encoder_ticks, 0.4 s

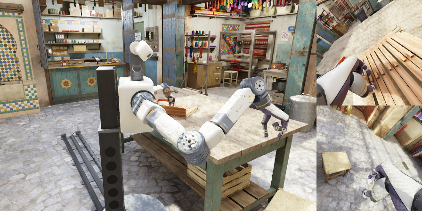R joints 59 65 -25 98 58 -96 30, 561 -460 252, 0 0 -100, 97 -26 0, 21, tips 15 22 125, 15 72 125, 7 43 75, -10 40 66, -21 39 59. L joints -27 63 39 92 44 -69 39, 400 704 34, 2 0 -100, -63 -78 -1, 21, tips 15 -21 124, 15 -70 125, 6 -43 74, -10 -41 65, -21 -39 59. Torso joints 581. Base. Camera -12 -1182 609, 14 95 -28, 99 -15 -1
2716,2783,1764,3165,2710,959,2384,21,15,22,125,15,72,125,7,43,75,-10,40,66,-21,39,59,1739,2763,2492,3098,2549,1267,2491,21,15,-21,124,15,-70,125,6,-43,74,-10,-41,65,-21,-39,59,581,0,0,2048

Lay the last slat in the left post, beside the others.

2716,2783,1764,3165,2710,959,2384,21,15,22,125,15,72,125,7,43,75,-10,40,67,-21,39,59,1739,2767,2503,3103,2553,1255,2488,21,15,-21,124,15,-72,125,6,-44,74,-10,-40,66,-21,-39,59,581,0,0,2048
